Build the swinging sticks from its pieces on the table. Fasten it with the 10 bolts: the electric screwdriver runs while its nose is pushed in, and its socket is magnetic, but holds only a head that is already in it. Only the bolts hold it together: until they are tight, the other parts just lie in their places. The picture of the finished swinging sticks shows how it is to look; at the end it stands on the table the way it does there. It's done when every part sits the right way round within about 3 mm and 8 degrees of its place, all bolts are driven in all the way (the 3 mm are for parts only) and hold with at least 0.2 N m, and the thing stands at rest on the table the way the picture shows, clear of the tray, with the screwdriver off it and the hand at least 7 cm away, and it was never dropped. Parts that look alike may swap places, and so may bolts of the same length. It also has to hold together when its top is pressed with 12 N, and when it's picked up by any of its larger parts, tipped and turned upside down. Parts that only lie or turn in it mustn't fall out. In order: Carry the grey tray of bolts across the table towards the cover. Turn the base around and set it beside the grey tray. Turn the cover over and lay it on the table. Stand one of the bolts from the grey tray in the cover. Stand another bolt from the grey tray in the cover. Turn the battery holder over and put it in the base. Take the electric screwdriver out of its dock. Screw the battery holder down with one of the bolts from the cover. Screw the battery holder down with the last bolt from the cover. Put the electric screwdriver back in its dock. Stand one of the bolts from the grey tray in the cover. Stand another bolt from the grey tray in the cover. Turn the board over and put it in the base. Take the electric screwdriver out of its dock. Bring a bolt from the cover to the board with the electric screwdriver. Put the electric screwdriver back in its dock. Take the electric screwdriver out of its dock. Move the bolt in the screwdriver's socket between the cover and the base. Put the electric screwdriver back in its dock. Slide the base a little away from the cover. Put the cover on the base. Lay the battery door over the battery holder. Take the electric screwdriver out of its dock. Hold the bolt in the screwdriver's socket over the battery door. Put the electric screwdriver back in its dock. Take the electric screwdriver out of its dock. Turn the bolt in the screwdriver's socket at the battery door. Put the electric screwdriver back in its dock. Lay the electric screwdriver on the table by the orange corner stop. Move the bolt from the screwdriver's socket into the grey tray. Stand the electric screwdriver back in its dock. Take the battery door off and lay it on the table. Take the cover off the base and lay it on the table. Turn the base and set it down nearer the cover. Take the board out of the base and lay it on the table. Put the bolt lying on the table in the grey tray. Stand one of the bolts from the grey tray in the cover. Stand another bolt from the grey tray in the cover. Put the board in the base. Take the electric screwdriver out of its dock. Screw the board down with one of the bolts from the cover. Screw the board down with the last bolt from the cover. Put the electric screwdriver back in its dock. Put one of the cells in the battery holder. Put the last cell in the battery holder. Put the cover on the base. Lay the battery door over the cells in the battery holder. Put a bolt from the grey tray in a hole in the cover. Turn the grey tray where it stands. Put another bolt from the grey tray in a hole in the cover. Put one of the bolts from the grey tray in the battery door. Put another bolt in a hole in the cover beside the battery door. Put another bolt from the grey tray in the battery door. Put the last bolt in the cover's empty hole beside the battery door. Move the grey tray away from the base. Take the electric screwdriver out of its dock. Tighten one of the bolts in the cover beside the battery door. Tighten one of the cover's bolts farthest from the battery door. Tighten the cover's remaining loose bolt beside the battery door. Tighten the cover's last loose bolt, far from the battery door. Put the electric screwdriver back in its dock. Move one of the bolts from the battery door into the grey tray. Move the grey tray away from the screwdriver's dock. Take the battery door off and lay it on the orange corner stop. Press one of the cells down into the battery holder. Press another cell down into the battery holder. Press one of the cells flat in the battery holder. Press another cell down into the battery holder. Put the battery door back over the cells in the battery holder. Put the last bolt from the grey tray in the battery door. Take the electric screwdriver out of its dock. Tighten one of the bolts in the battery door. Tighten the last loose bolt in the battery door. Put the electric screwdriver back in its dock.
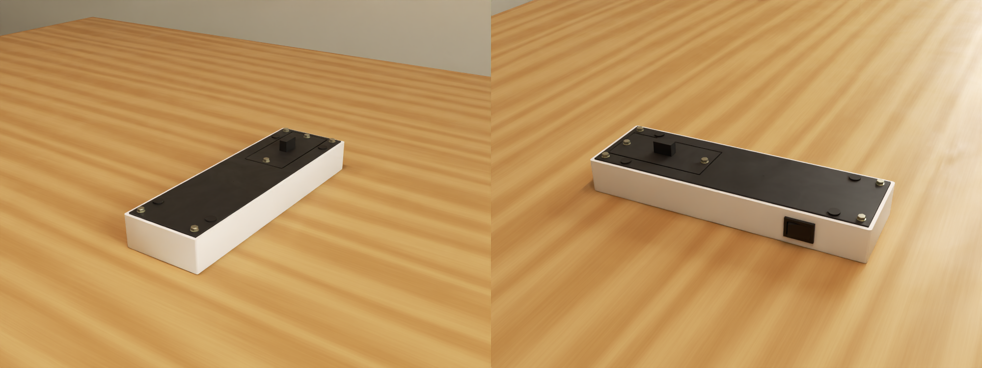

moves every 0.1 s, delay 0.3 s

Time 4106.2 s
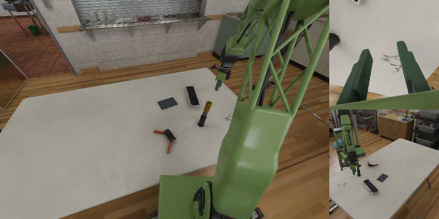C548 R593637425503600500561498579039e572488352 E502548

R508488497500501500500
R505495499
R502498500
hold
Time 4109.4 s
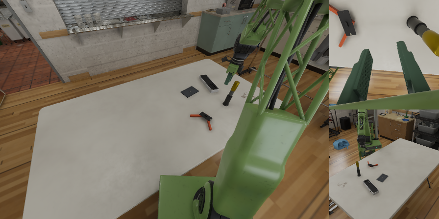C548 R602624423501600500563499577040e578483343 E502548

B475537487
B479532488
B482527490
B485521492
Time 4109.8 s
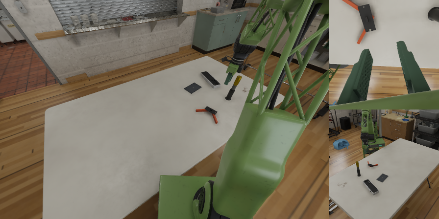C548 R602624423501600500563499577040e577483343 E502548

B489516495
B493510497
hold
hold
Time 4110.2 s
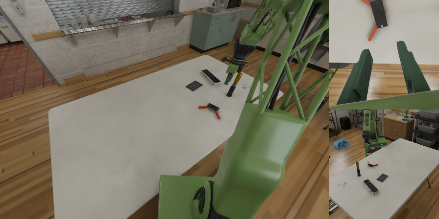C548 R602624423501600500563499578040e576483342 E502548

hold
hold
hold
hold
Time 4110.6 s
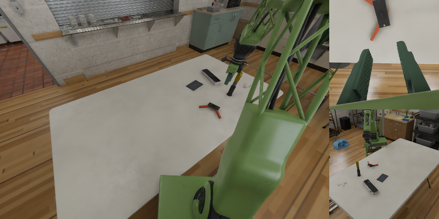C548 R602625423501600500563499578040e575483341 E502548

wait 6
R500502500
R500511500
R500521500
R499531500
R498539499
